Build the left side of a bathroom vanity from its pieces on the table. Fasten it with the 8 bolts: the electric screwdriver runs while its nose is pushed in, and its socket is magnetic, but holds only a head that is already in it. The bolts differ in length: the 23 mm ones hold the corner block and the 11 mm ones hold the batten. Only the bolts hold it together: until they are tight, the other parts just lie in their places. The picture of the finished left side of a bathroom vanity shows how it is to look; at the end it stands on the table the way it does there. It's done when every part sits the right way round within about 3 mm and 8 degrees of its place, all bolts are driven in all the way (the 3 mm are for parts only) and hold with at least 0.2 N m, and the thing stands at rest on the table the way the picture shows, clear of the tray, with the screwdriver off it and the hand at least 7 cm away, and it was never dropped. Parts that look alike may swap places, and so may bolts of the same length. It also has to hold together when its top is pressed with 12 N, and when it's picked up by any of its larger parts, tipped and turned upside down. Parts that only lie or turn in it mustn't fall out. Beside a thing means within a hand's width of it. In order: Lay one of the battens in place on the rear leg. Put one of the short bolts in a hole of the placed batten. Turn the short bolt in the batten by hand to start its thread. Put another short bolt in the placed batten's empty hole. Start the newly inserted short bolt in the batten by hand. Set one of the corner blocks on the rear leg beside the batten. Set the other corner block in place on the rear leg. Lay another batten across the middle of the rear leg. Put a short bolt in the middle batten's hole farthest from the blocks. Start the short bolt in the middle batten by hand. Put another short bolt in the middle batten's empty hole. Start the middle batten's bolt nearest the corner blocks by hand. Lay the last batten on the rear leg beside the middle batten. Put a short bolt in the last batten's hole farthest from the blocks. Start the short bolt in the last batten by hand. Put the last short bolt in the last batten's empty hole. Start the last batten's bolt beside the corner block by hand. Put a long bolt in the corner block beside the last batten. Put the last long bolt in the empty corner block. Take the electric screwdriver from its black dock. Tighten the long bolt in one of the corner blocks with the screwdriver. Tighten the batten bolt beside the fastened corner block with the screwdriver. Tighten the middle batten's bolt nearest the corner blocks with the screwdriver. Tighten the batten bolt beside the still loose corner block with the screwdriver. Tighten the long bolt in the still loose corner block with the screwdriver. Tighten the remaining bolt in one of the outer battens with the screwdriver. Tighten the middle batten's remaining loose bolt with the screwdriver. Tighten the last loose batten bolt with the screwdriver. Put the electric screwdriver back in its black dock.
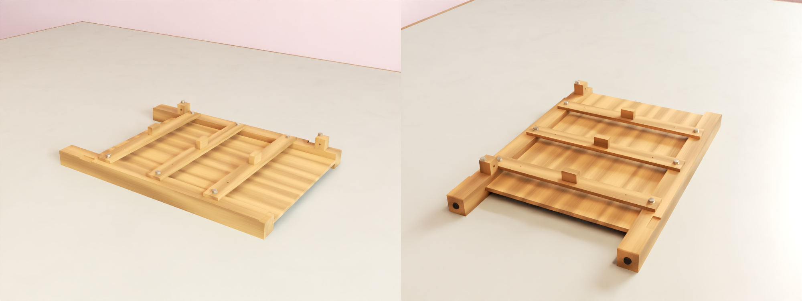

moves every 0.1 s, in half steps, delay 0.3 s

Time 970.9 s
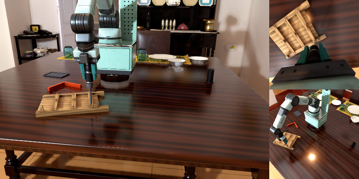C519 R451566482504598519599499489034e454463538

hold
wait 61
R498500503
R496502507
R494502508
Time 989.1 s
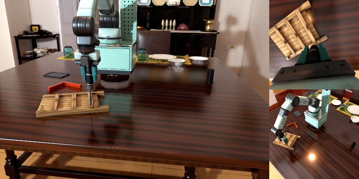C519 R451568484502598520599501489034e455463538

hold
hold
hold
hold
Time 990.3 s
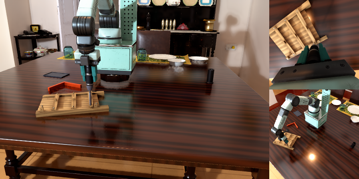C519 R451567484502598519599500489034e454462538

hold
hold
hold
hold
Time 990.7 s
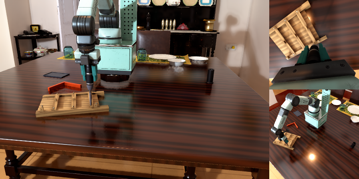C519 R452567484502598520599500489034e454462538

hold
hold
hold
hold
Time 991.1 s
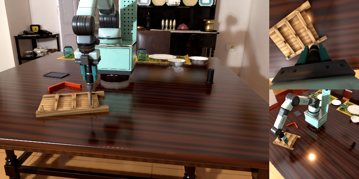C519 R452567484502598520599500489034e454462538

hold
hold
hold
hold
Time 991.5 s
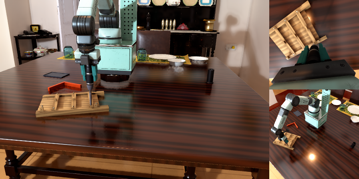C519 R452567484502598520599500489034e454462538

hold
hold
hold
hold
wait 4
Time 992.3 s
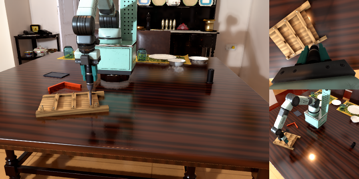C519 R452567484502598520599500489034e454462538

hold
hold
hold
hold
hold
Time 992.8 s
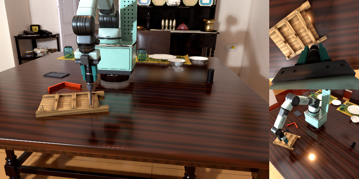C519 R452567484502598520599500489034e454462538

hold
hold
hold
hold
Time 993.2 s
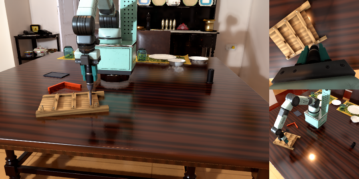C519 R452567484502598520599500489034e454462538

hold
hold
hold
hold
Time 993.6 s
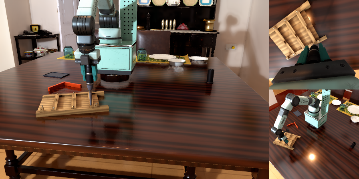C519 R452567484502598520599500489034e454462538

hold
hold
hold
hold
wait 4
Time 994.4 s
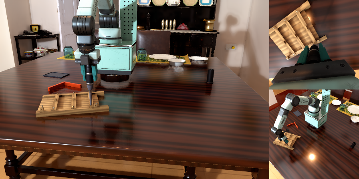C519 R452567484502598520599500489034e454462538

hold
hold
hold
hold
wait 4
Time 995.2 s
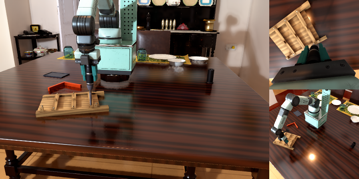C519 R452567484502598520599500489034e454462538

hold
hold
hold
hold
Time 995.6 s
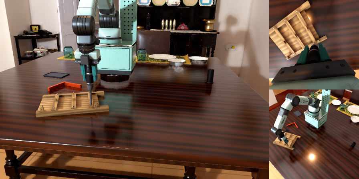C519 R452567484502598520599500489034e454462538

hold
hold
hold
hold
hold
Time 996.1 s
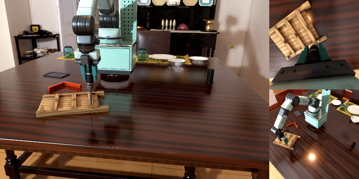C519 R452567484502598520599500489034e454462538

hold
hold
hold
hold
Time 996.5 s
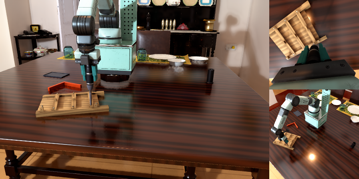C519 R452567484502598520599500489034e454462538

R502500501
R502498501
R503496502
R506498502
R507498500
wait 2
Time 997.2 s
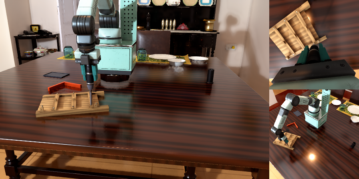C519 R452567484503598520599499489034e454462539

R498498499
hold
hold
hold
hold
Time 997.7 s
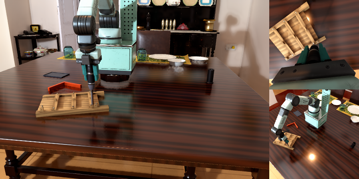C519 R453567484503598520599499489034e454462539

hold
R500500500
hold
R500500500
R500500500
hold
R500500500
R500502500
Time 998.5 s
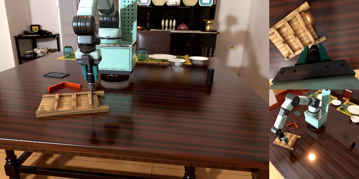C519 R453567484503598520599499489034e454462538

hold
hold
hold
hold
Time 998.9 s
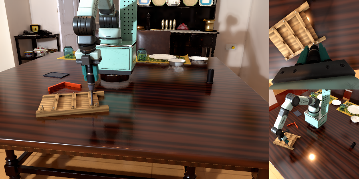C519 R453567484503598520599499489034e455462538

hold
hold
hold
hold
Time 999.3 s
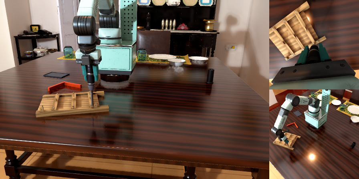C519 R453567484503598520599499489034e455462538

hold
hold
hold
hold
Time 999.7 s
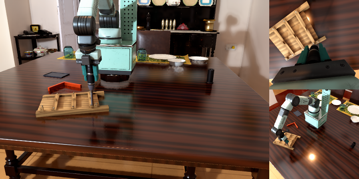C519 R453567484503598520599499489034e455462538

hold
hold
hold
hold
